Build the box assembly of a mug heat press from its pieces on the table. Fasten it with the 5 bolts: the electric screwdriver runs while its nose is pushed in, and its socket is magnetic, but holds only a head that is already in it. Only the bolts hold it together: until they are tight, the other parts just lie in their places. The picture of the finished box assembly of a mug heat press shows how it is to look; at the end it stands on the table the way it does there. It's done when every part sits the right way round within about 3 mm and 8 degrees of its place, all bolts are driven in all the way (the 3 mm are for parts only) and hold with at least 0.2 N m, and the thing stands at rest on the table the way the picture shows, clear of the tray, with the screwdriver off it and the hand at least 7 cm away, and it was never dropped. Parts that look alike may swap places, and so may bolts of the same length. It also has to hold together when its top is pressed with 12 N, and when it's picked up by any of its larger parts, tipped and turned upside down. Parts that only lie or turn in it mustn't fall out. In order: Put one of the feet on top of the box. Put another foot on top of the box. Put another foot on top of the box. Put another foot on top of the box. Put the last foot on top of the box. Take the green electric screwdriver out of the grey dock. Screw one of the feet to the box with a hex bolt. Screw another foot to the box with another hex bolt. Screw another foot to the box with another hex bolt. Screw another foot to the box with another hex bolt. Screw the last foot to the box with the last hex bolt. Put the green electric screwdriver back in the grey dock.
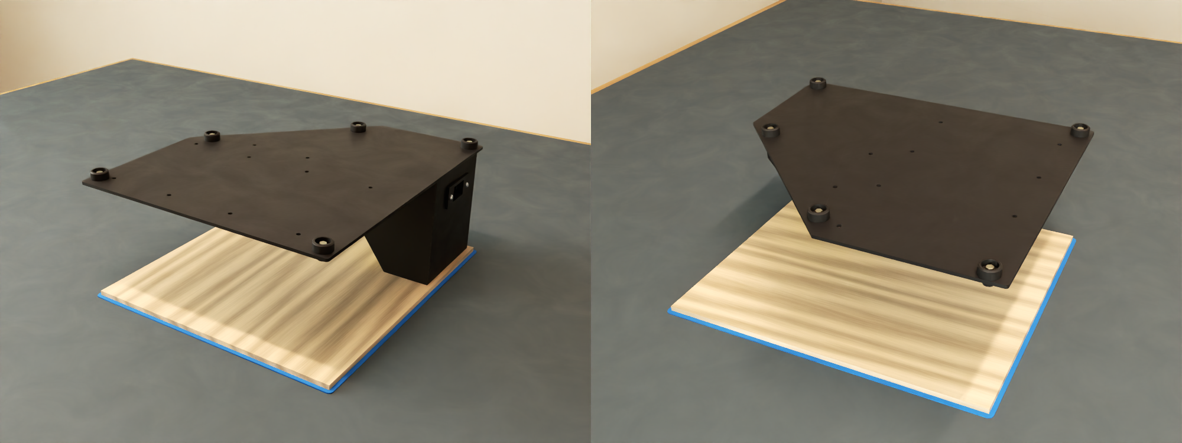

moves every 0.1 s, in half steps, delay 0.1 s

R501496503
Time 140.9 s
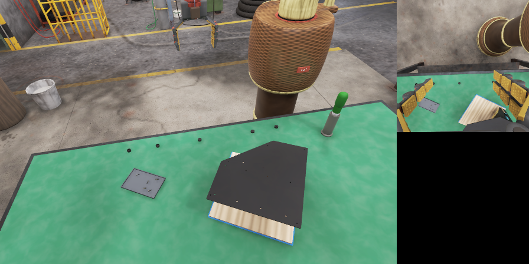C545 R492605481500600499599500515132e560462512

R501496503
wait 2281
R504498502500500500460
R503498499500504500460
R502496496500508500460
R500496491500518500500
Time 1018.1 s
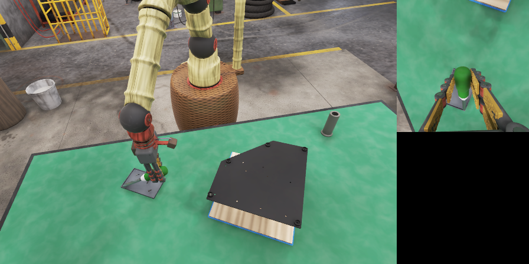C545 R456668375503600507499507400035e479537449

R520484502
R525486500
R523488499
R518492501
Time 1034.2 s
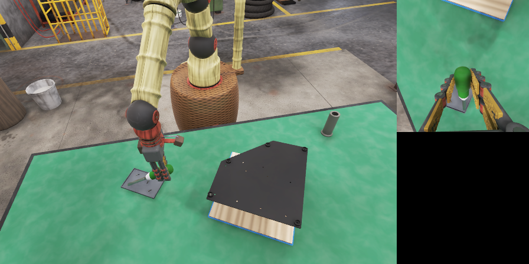C545 R461666375502600507499507400035e481535449

hold
hold
hold
hold
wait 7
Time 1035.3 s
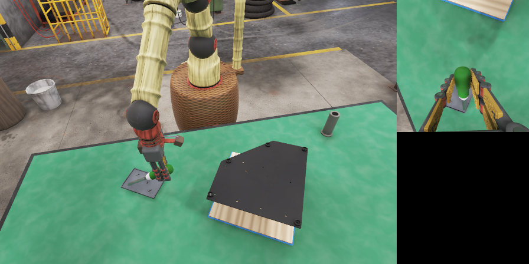C545 R461666375502600507499507400035e481535449

hold
hold
hold
hold
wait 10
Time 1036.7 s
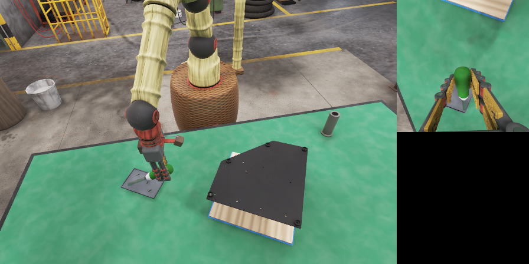C545 R461666375502600507499507400035e481535449

hold
hold
hold
hold
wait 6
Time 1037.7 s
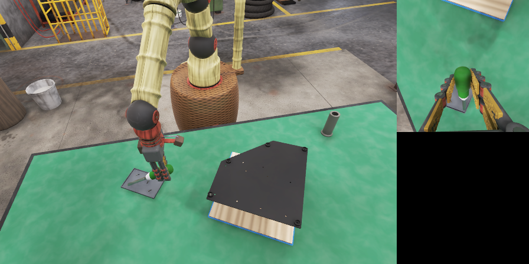C545 R461666375502600507499507400035e481535449

hold
hold
hold
hold
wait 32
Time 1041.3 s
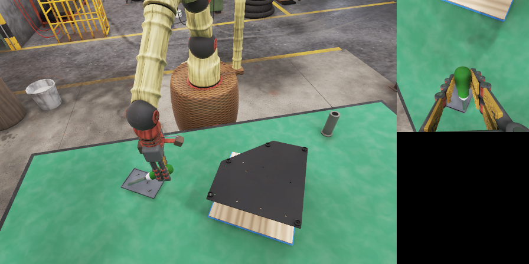C545 R461666375502600507499507400035e481535449

hold
hold
hold
hold
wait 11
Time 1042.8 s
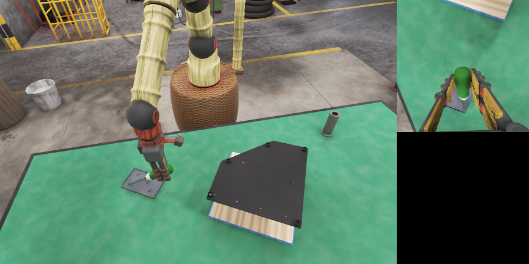C545 R461666375502600507499507400035e481535449

hold
hold
hold
hold
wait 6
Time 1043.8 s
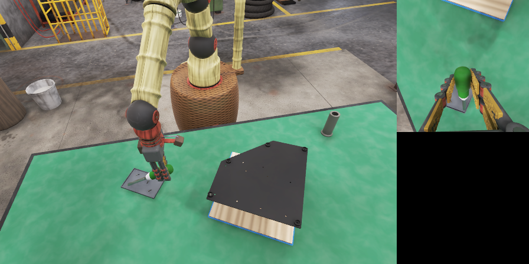C545 R461666375502600507499507400035e481535449

hold
hold
hold
hold
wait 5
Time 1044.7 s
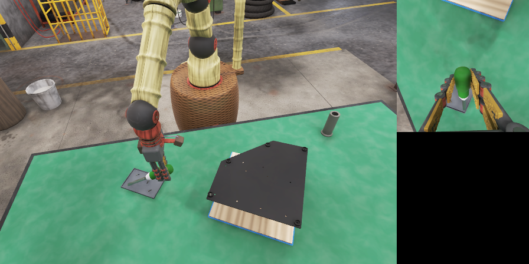C545 R461666375502600507499507400035e481535449

hold
hold
hold
hold
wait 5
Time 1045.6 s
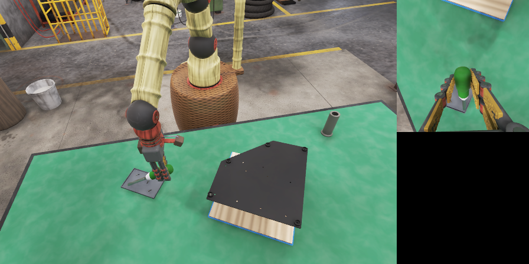C545 R461666375502600507499507400035e481535449

hold
hold
hold
hold
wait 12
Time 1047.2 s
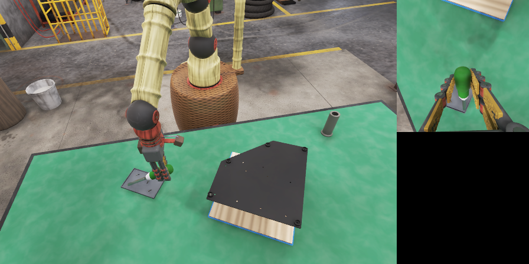C545 R461666375502600507499507400035e481535449

hold
hold
hold
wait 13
R501490503
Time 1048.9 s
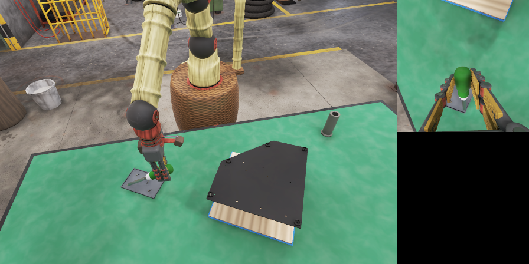C545 R461666375502600507499507400035e481535449

R502486501
R510472503499500497500
R520456504498500492500
R536436506497500485500
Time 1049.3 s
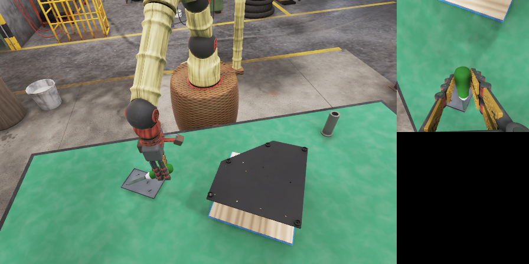C545 R462663375504600507500507400035e482533452

R549422506498498478500
R561412506498498474500
R567410502497498469500
R571412504498498467500
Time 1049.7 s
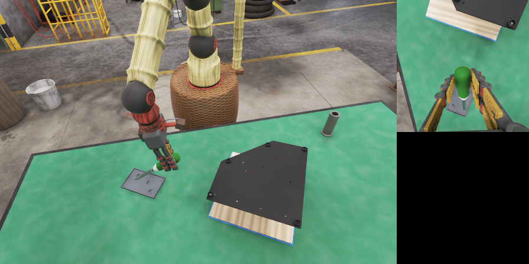C545 R472648376519598505501505400035e483527458

R570416506498500467500
R569420508499500465500
R566422509497500464500
R563426509497498464500
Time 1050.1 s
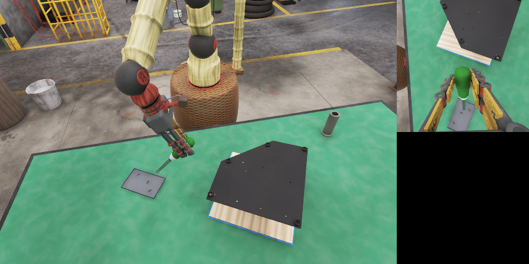C545 R486632376541591503503502400035e484524463

R563428509499498465500
R561432508499500463500
R560436507499500463500
R558442507499500463500
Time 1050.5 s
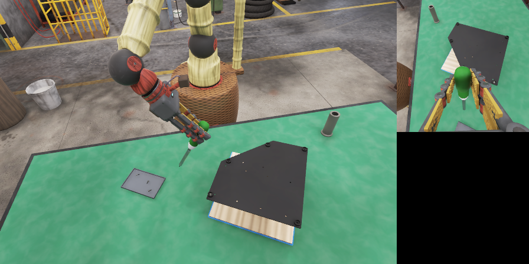C545 R498619378562578502504500400035e484522465

R558446507501500464500
R558452507500500466500
R556458506500500466500
R549472506501500469500
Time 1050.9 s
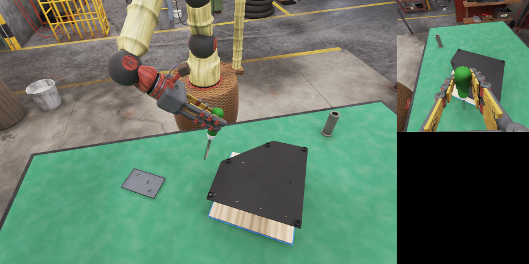C545 R509610379579562502504499400035e484522465

R539490503502500476500
R525504500501500485500
R513512500500500491500
R505514503
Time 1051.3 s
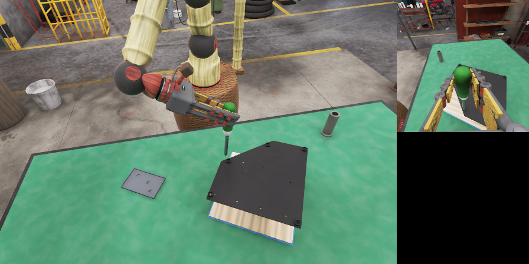C545 R516609379587549503504499400035e483525462

R503512504
R501504503
R501500503
R501498503
